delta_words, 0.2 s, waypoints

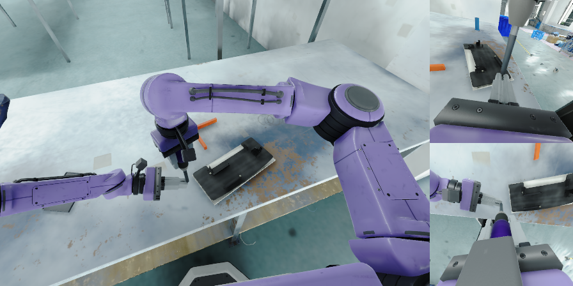R -89 428 284, 0 100 1, 79 -1 61, 37. L -103 575 283, 95 27 14, 14 0 -99, 3. Base. Camera 658, 0 78 62, 100 0 0

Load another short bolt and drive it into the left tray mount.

R left 1 down 3 tipaway 0 close 36 L left 1 up 3 near 1 tipnear 1 tipleft 6 open 3 B500500500
